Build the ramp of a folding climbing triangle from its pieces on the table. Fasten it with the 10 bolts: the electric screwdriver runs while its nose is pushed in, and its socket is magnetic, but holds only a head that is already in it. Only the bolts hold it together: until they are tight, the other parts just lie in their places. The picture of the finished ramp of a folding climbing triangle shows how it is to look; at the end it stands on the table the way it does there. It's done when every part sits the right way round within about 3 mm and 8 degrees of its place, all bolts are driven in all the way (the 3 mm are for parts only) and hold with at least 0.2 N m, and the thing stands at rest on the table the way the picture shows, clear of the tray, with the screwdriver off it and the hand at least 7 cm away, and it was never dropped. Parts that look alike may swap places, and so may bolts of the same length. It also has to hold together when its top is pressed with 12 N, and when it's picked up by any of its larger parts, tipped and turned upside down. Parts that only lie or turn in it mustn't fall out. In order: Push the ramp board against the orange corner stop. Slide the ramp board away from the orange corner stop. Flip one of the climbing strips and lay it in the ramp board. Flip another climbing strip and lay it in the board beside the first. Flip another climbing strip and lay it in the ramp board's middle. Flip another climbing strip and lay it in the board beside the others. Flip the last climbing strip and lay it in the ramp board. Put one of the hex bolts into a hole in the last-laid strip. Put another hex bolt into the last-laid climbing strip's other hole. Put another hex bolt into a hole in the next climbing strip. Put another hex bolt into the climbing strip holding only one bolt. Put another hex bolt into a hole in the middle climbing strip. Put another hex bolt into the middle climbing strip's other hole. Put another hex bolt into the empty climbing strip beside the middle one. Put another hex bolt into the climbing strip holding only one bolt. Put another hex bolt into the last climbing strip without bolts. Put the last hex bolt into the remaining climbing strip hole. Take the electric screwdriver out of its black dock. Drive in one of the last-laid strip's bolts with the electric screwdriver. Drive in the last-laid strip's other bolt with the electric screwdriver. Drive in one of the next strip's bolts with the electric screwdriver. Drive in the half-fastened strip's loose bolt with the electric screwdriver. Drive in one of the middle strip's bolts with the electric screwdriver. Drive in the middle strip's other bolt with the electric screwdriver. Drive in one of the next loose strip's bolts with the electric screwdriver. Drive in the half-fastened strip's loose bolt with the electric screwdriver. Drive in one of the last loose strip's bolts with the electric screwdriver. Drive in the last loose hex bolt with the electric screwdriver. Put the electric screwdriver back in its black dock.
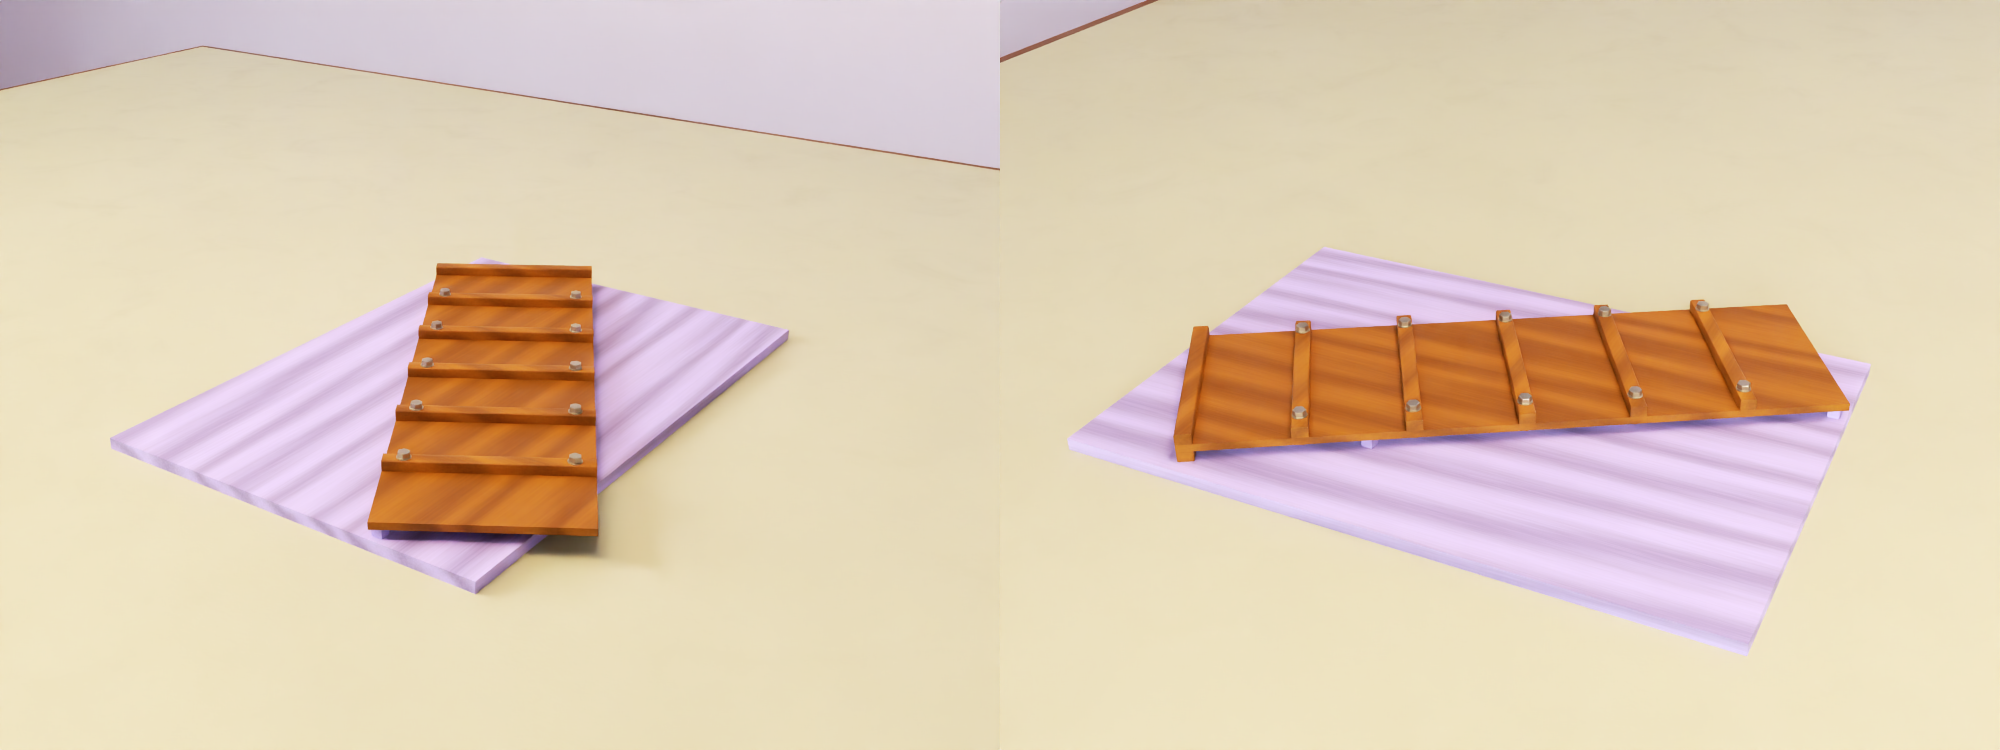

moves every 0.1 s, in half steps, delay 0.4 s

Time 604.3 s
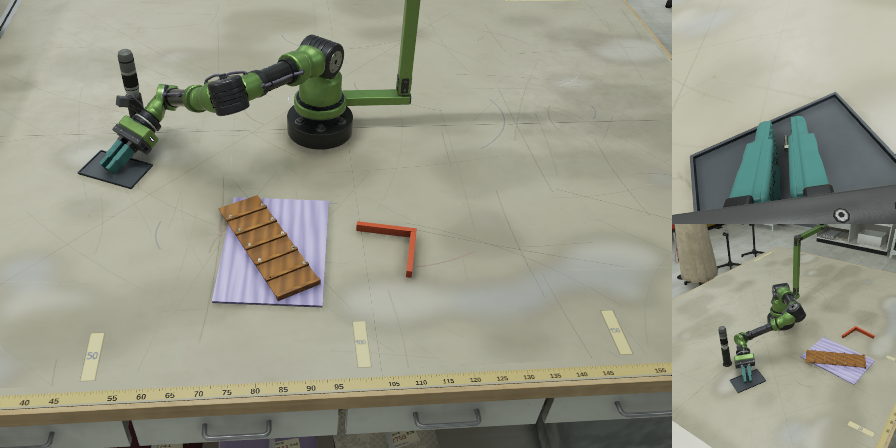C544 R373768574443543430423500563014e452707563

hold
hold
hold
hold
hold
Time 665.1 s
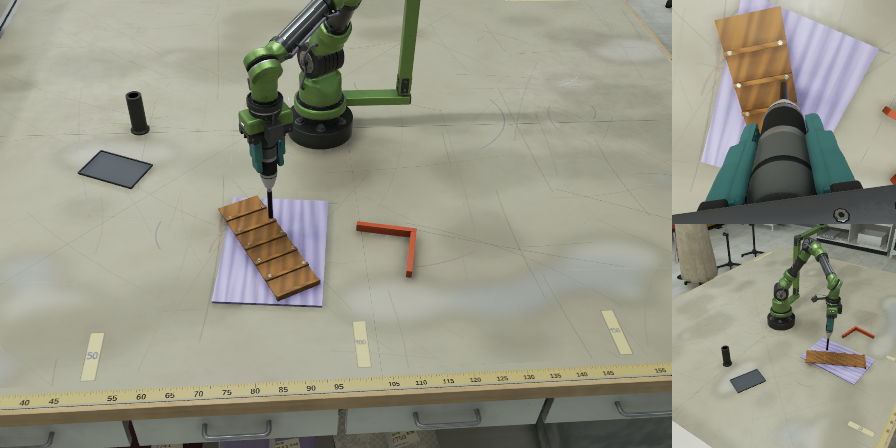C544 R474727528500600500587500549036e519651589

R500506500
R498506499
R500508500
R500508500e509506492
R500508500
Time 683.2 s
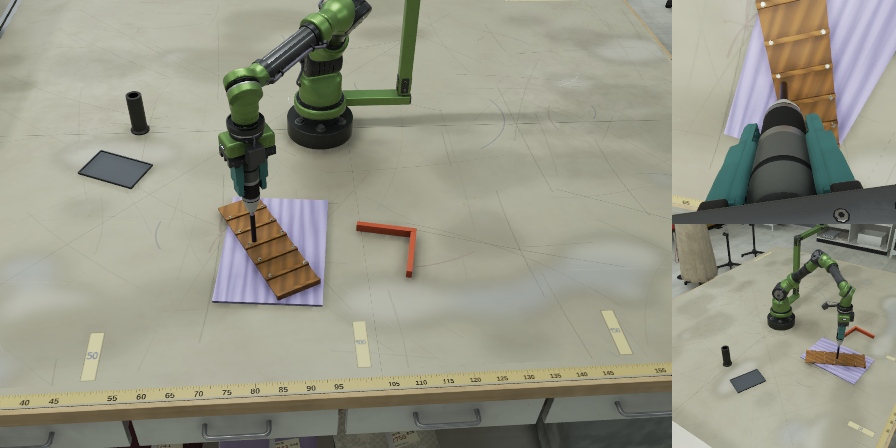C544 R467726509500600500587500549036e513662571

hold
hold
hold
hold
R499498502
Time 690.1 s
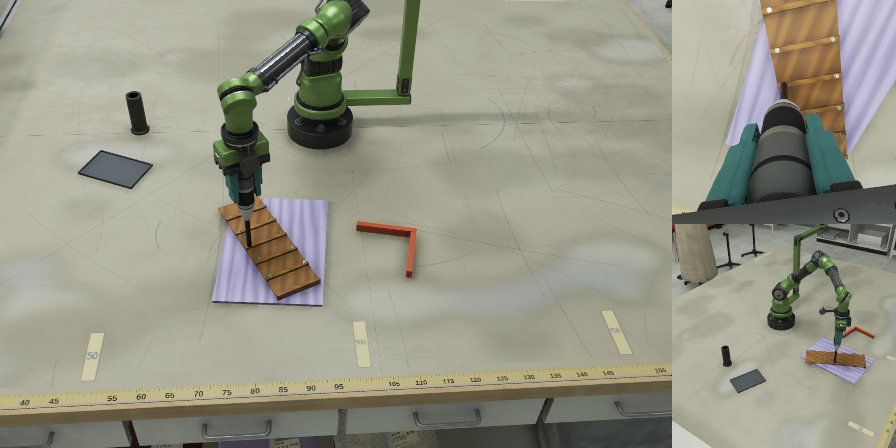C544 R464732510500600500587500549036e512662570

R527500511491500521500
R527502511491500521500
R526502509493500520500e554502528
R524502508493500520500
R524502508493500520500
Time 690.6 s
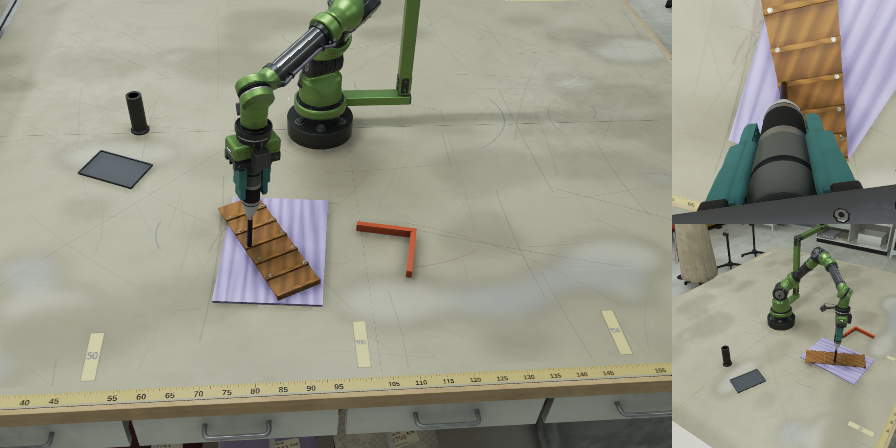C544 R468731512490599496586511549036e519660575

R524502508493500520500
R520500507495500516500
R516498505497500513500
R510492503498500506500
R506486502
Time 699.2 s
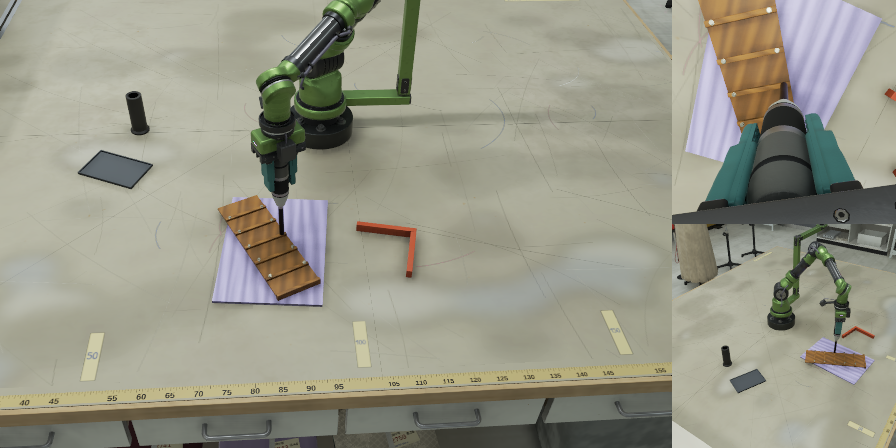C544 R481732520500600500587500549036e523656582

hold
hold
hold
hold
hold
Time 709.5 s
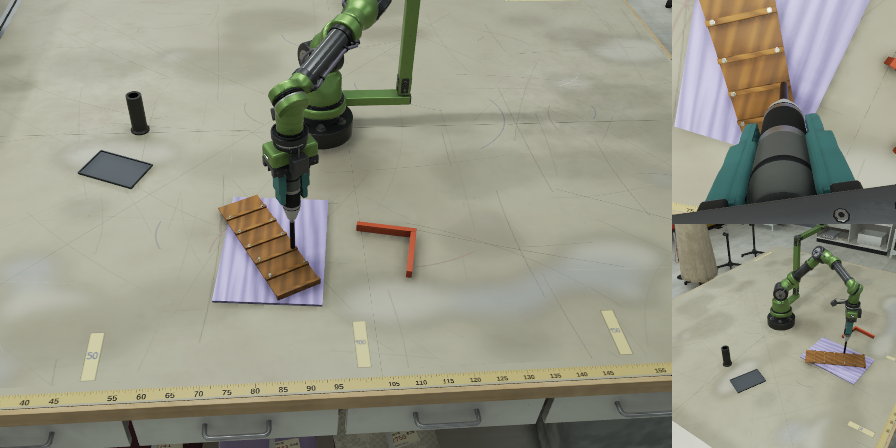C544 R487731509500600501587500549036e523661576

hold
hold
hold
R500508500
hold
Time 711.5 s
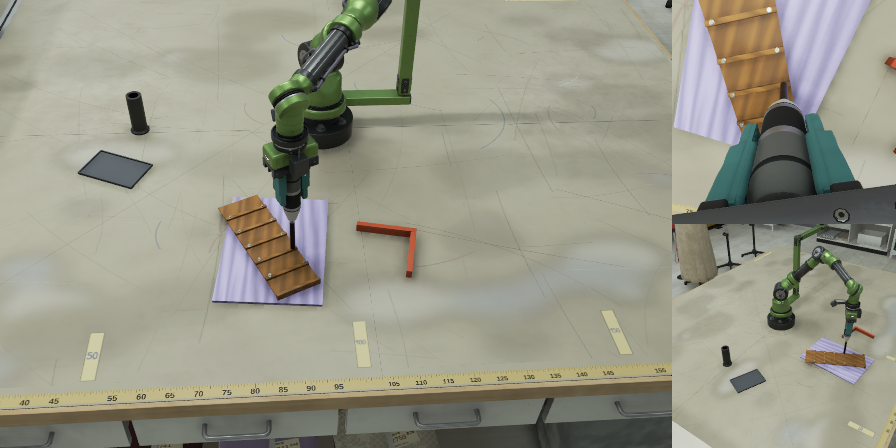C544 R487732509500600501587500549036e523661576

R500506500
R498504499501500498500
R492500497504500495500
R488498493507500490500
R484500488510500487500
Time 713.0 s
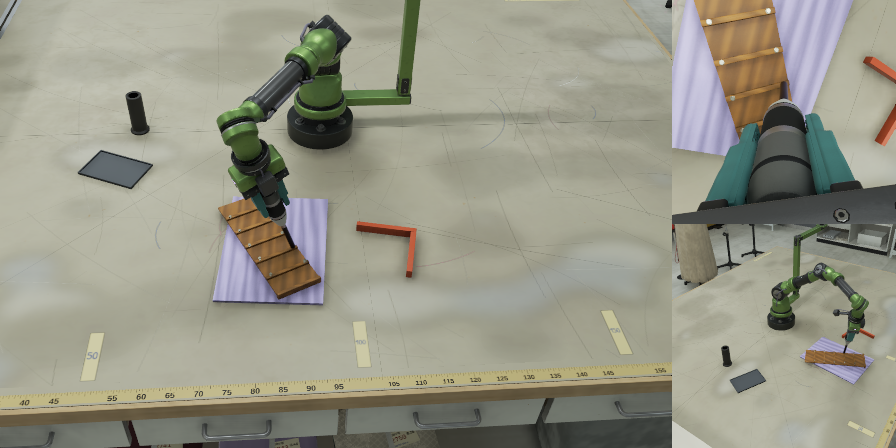C544 R478732502524595520583469546036e503673560

R497484498498500503500
R497482498490502510500
R497482498485502516500
R495482496482500524500e562456525
R495484496478500529500
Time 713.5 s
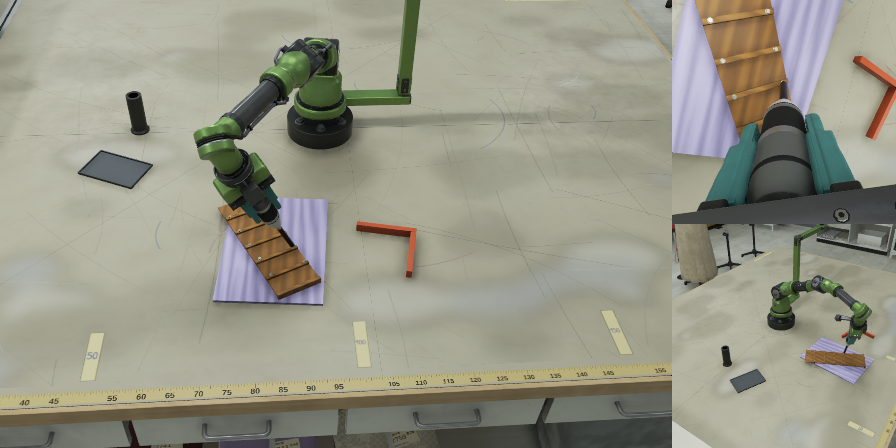C544 R475731499532591526580460544036e490683554

R494484495477500530500
R494486495478500526500
R495488496484500518500
R497492498492500511500
hold
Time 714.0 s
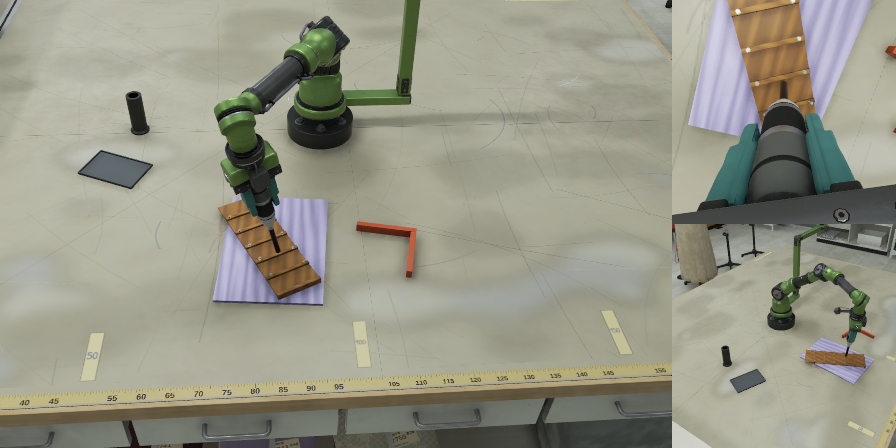C544 R474728498513599510586484548036e503673560

hold
hold
hold
hold
hold
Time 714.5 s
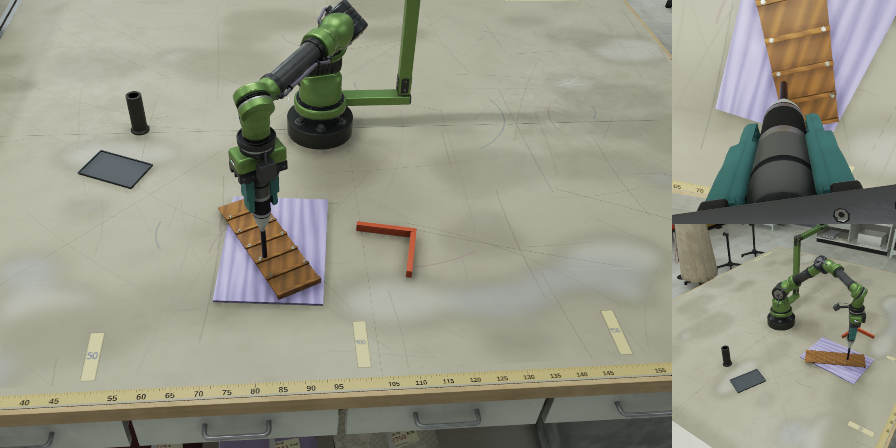C544 R473726498501600500587499548036e511667565

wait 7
R499498502
R496500505
R492504507
R488506509
R487508510
R490510507
R495508504
R499508502
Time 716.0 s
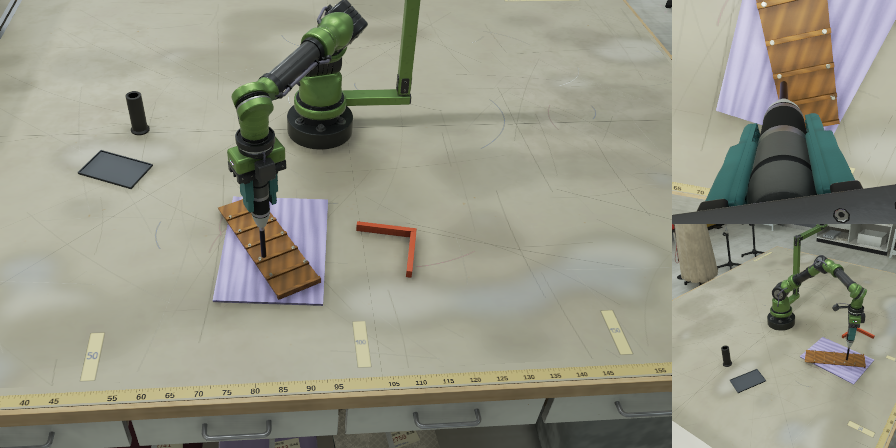C544 R472726498501600500587499549036e511667565

R500506500
R503506500
R501506498
R502508501
R502508501500500500500
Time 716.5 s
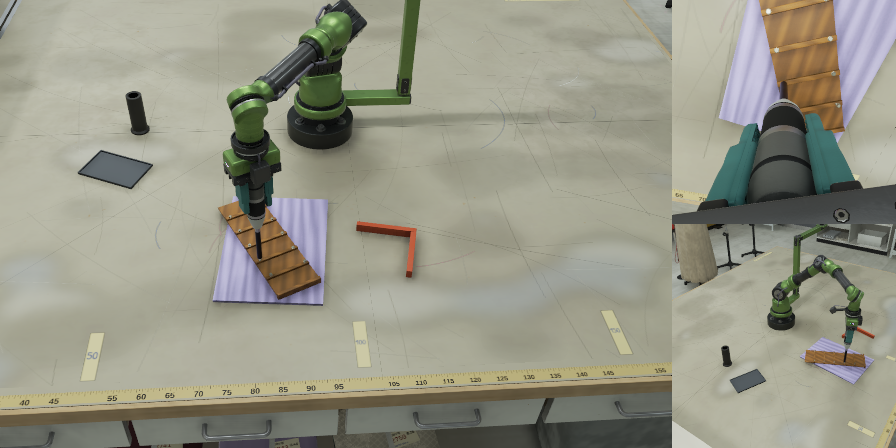C544 R470729500501600500587499549036e511667566

hold
R500506500
hold
hold
hold
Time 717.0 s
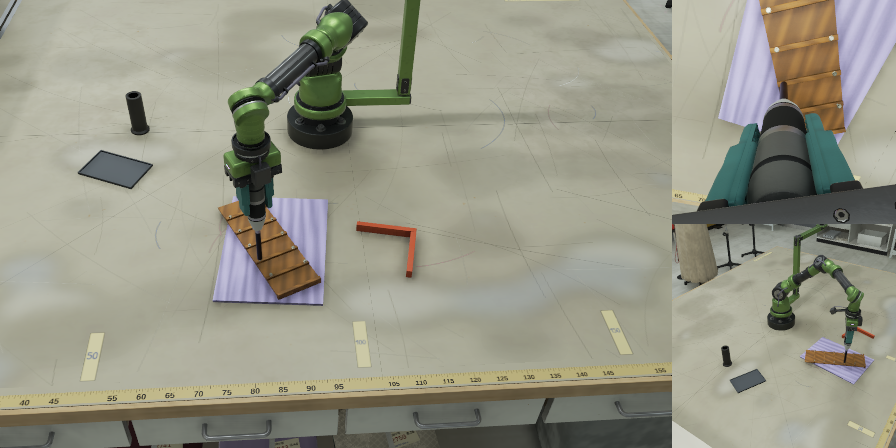C544 R470730500500600500587500549036e511667566

R499508502
hold
R502506501
R502506501
hold
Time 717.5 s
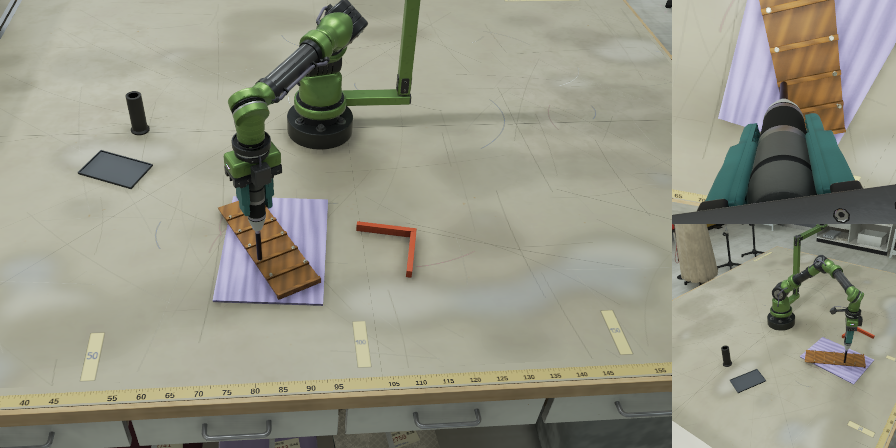C544 R470730500500600500587500549036e511667566

hold
R500506500
hold
hold
hold
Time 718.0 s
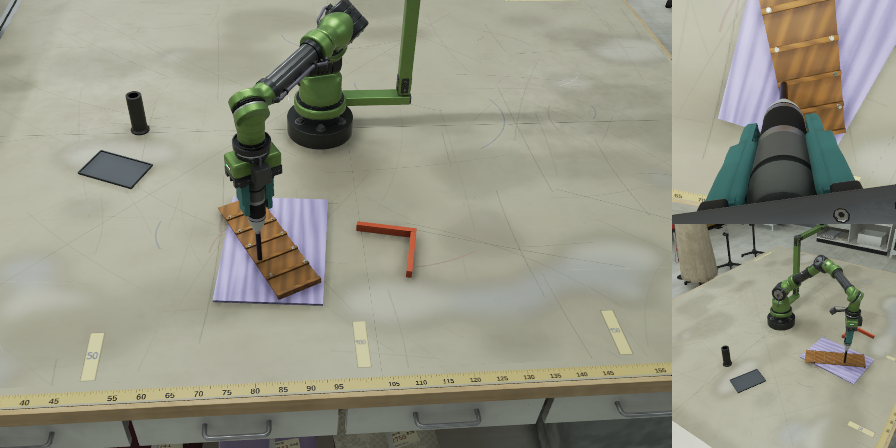C544 R470730500500600500587500549036e512667566

hold
hold
hold
hold
R500508500
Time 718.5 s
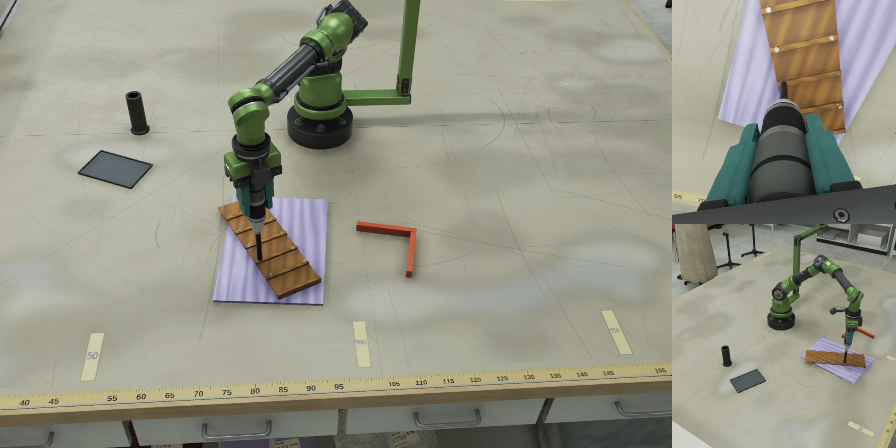C544 R470730500500600500587500549036e511667566

hold
R500508500
hold
hold
R502508501
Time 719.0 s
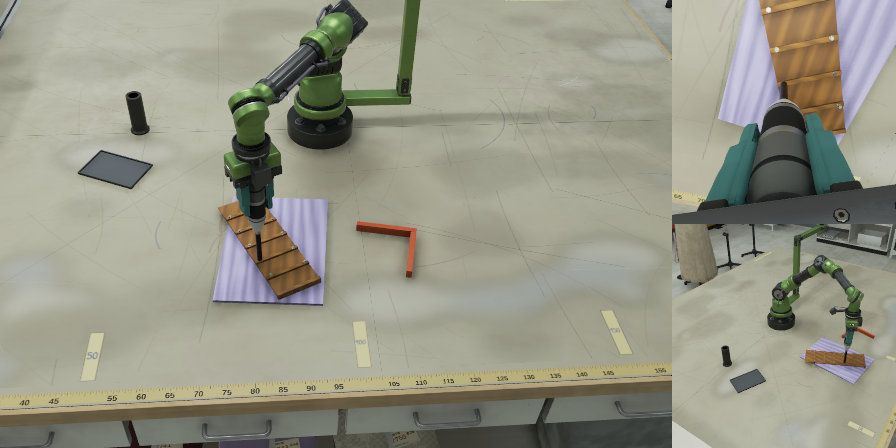C544 R470731500500600500587500549036e511667566

hold
hold
hold
R500508500
hold
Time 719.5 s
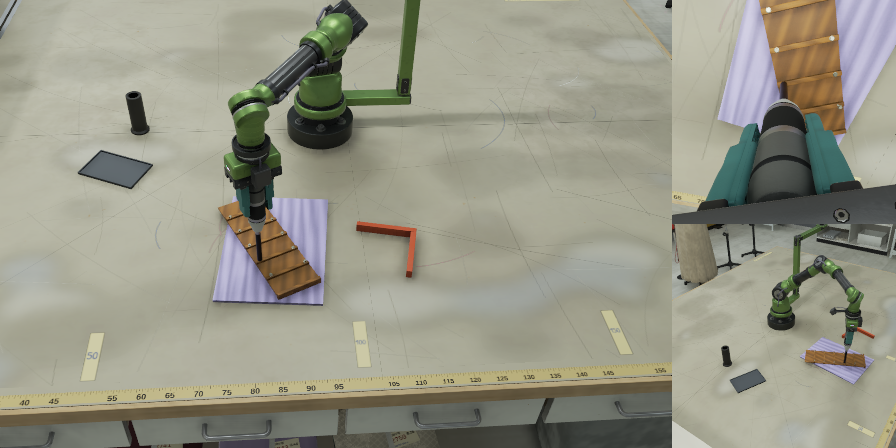C544 R470731500500600500587500549036e511667566

hold
hold
R500508500
hold
hold
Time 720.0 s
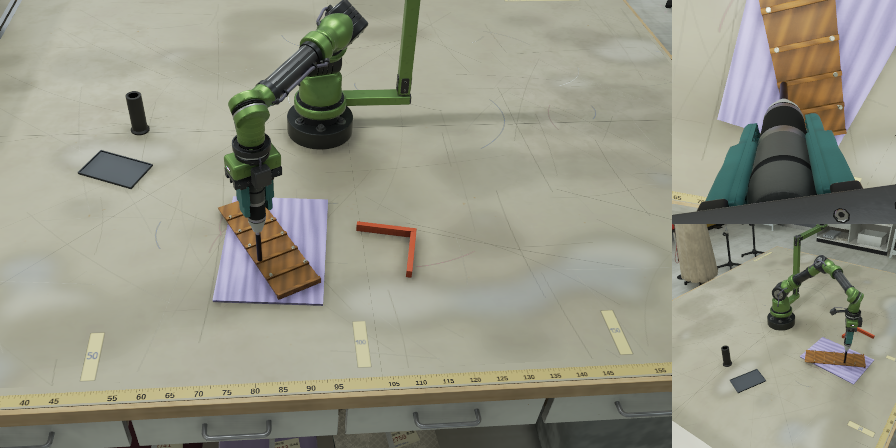C544 R470731500500600500587500549036e511667565

R502508501
hold
R500508500
hold
hold
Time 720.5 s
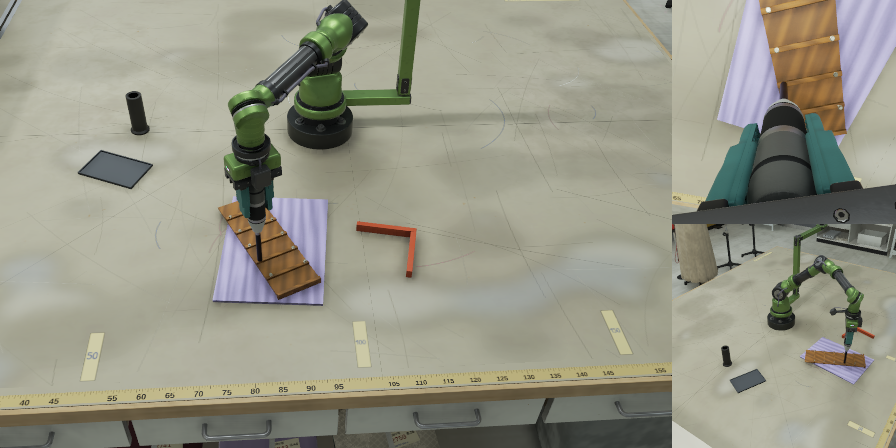C544 R470731500500600500587500549036e511667565

hold
hold
hold
hold
hold
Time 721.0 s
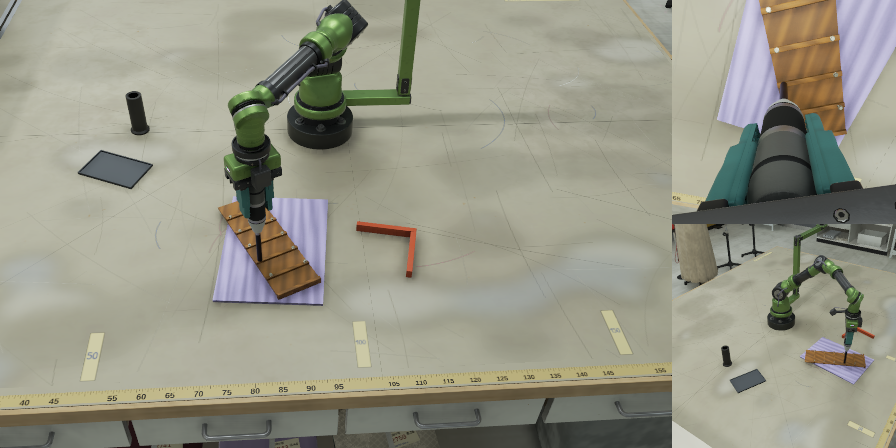C544 R470732500500600500587500549036e511667565

hold
R502506501
R503504500500500503500
R507502498504500505500
R511500496504500508500
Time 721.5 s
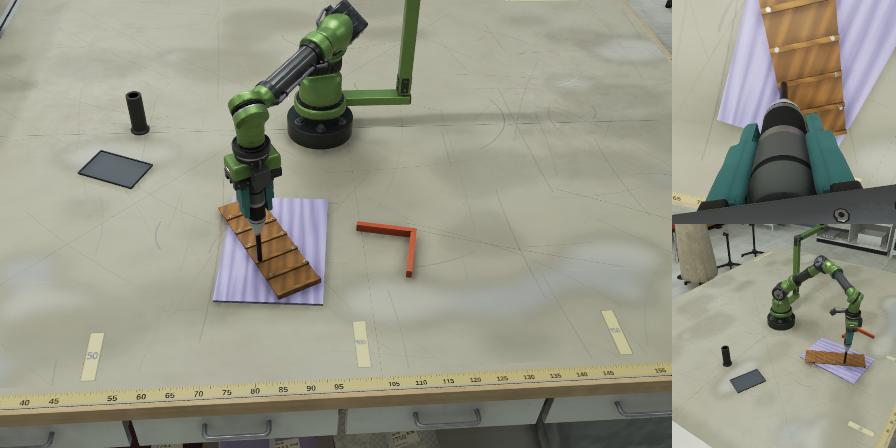C544 R470732500500600500587500549036e511667565

R518500493505500514500e528516493
R524500491508500519500
R526502489509500522500
R526502489509502522500
R526504489510502520500
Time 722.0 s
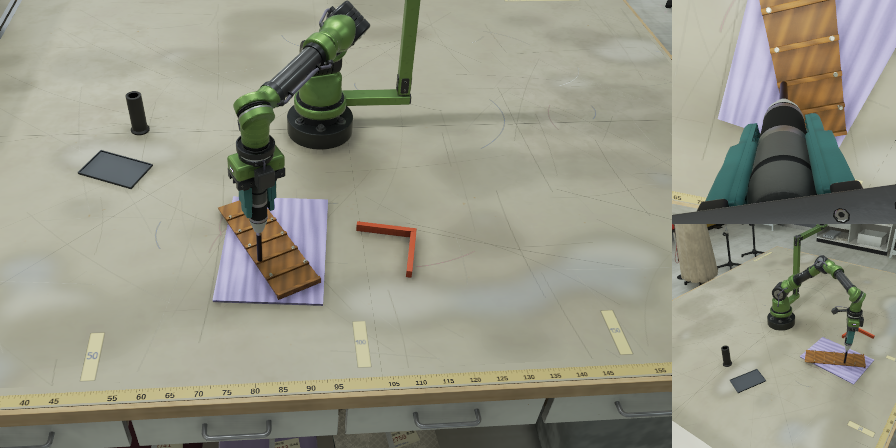C544 R472731499497600501587502549036e513668565

R526504489508500519500
R524504491508500519500
R524502491508500519500
R519500492508500516500
R515498494505500514500
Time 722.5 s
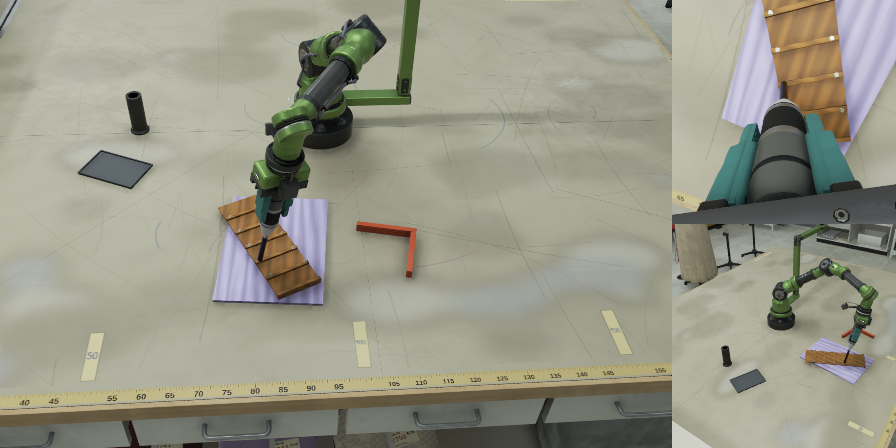C544 R478732496478597509586515549036e521674563

R508492496
R504486495498500499500
R495482494496500489500
R493480490493498482500
R489482484489498474500
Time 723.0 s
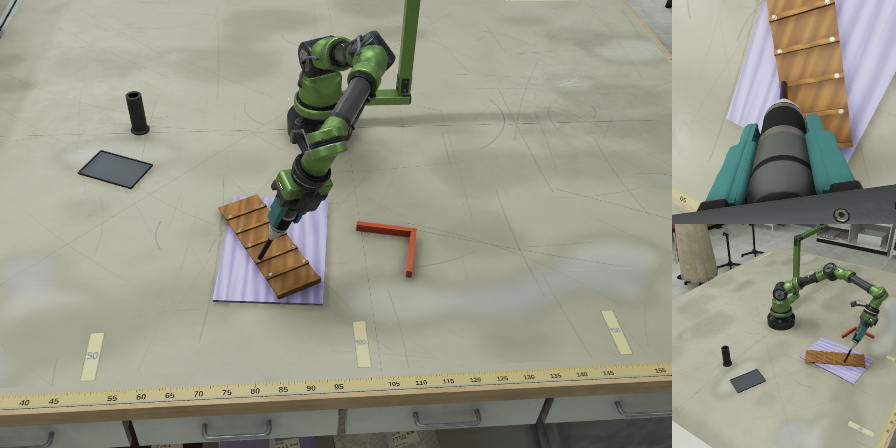C544 R484732494463591516583525550036e526681560

R487484480487498467500
R486486479487500465500
R489486482487500467500
R491490486488498476500
R496490489492498484500
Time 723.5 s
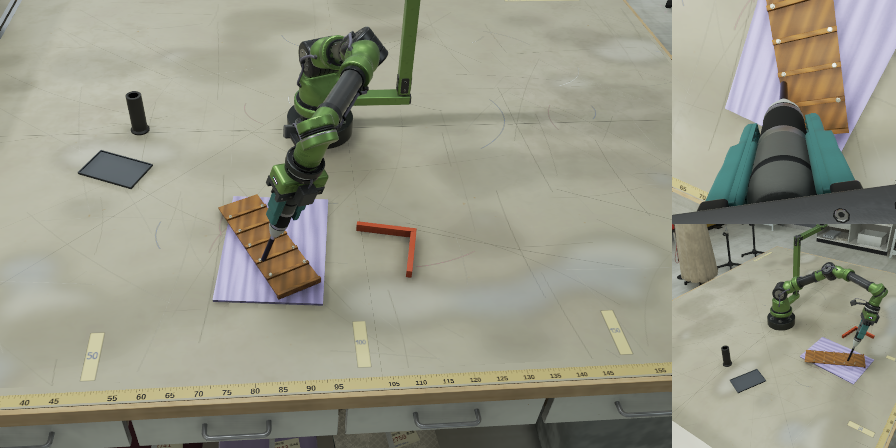C544 R483729492474596511585517550036e521678560

R496494495496500492500
hold
hold
hold
hold
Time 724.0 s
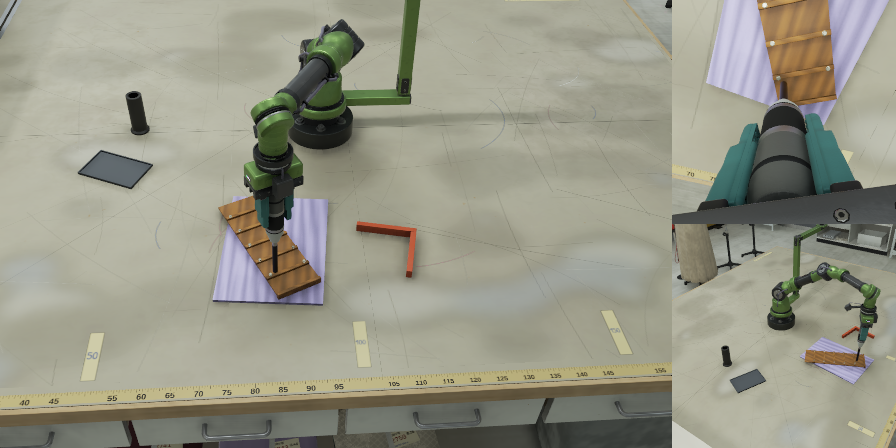C544 R480726487499600500587501550036e509674559

hold
hold
hold
hold
hold
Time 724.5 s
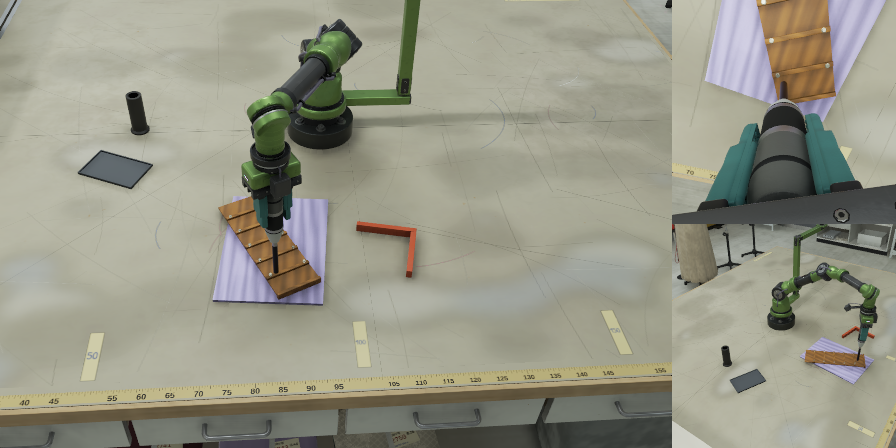C544 R480726487500600500587500550036e509674559

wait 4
R496500502
R491504506
R487508507
R485508506
R489508504
R495506504e505506496
R499506502
R502506501
R500506500
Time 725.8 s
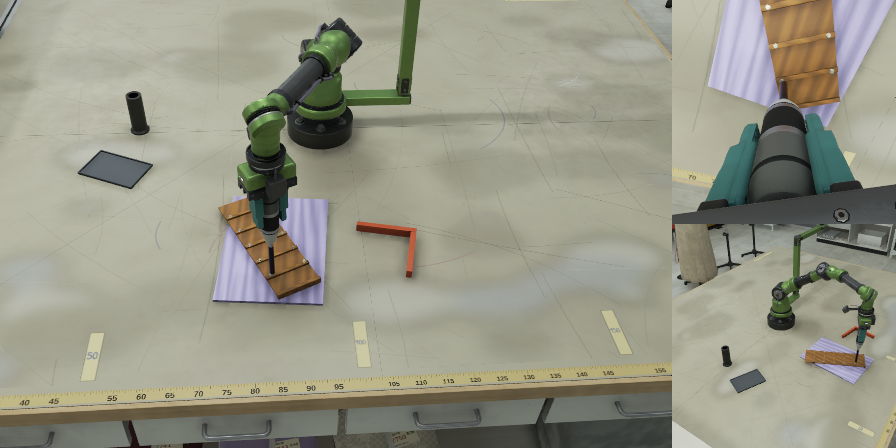C544 R477728488500600500587500549036e509674560

R500504500
R500506500
R500506500
R500506500
hold
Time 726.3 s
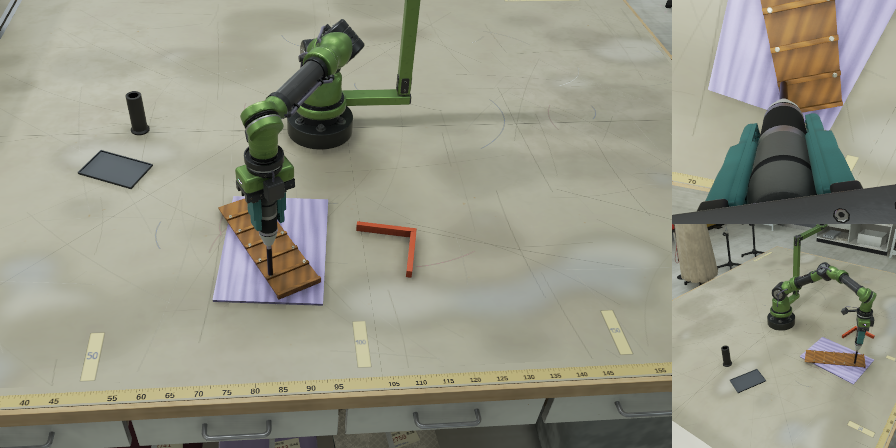C544 R477730489500600500587500550036e510674559

R500506500
hold
R500508500
hold
hold
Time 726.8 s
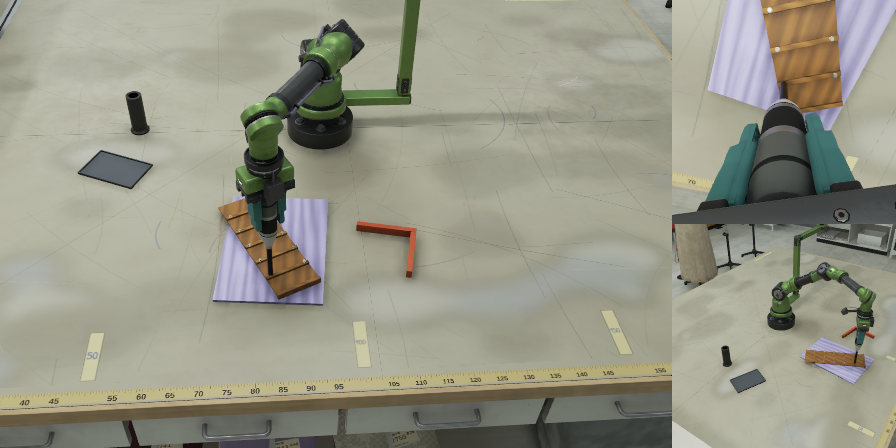C544 R477730489500600500587500550036e510674559

hold
R500508500
hold
hold
hold
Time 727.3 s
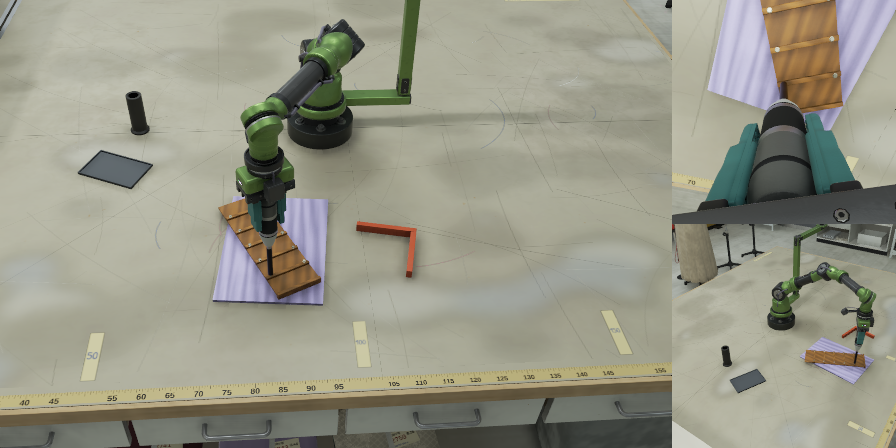C544 R477730489500600500587500550036e510674559

hold
hold
hold
hold
hold
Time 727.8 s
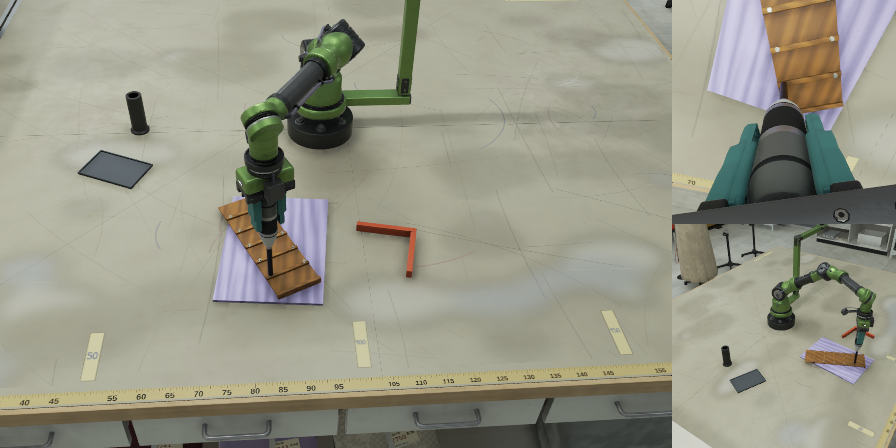C544 R477730489500600500587500550036e510674559

hold
R500508500
hold
R500510500
hold
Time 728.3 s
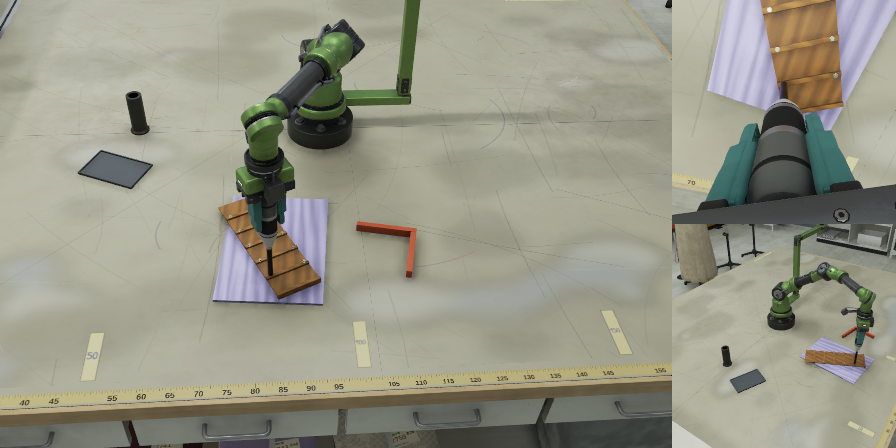C544 R477730489500600500587500550036e510674559

hold
hold
R500508500
hold
hold
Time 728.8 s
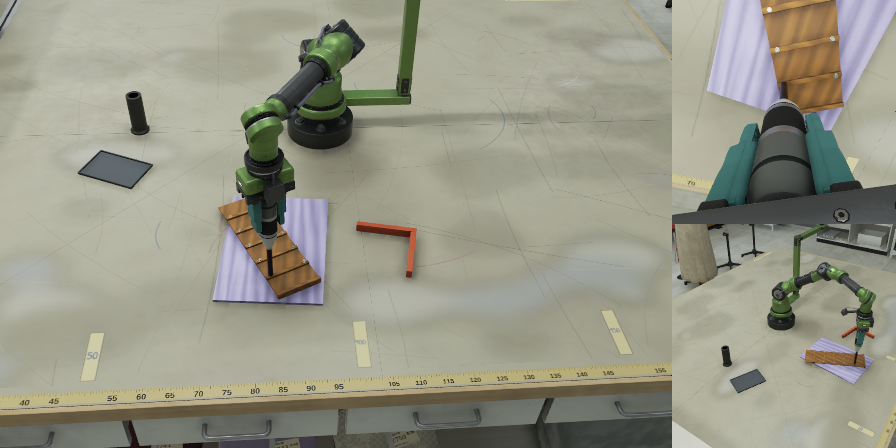C544 R477731489500600500587500550036e510675559

R500508500
hold
hold
R500508500
hold
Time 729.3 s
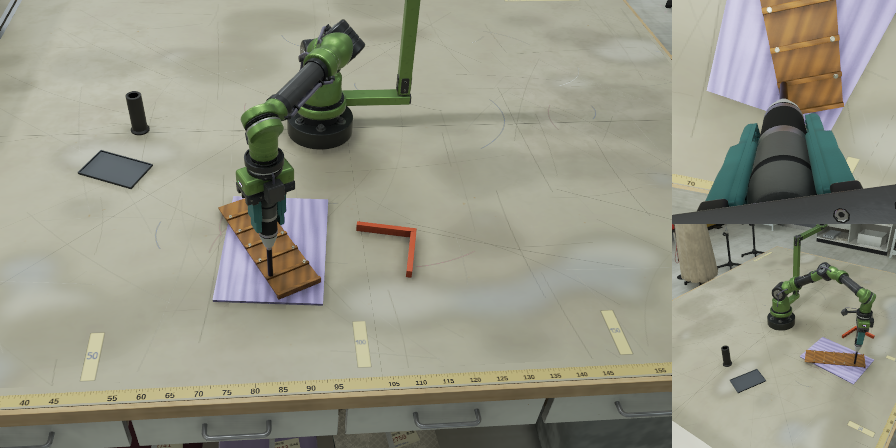C544 R477731489500600500587500550036e510675559

R500510500
hold
hold
hold
hold
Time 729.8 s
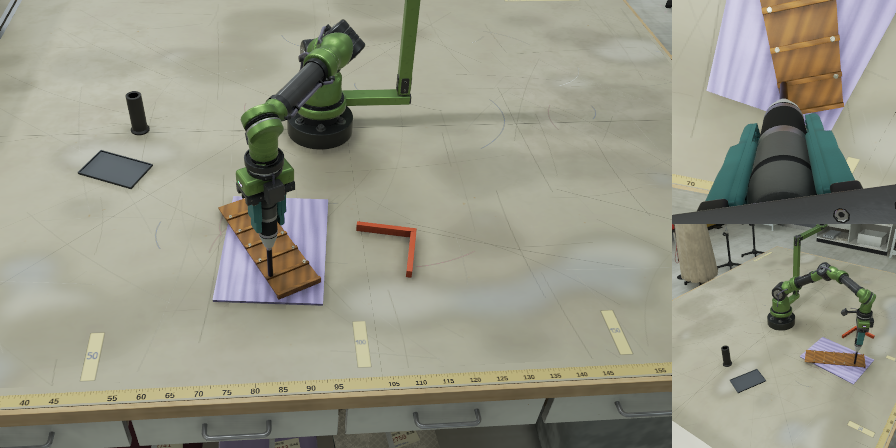C544 R477731489500600500587500549036e510675559

hold
hold
hold
R500508500
hold
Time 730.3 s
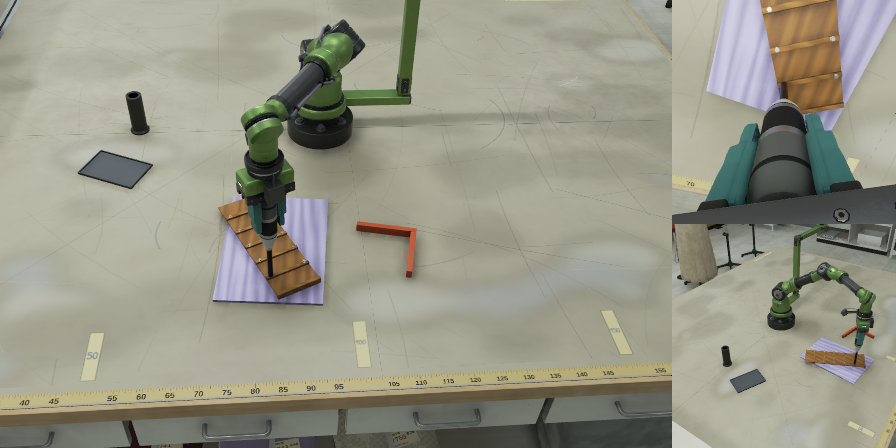C544 R477731489500600500587500550036e510675559

hold
hold
hold
hold
R503506500
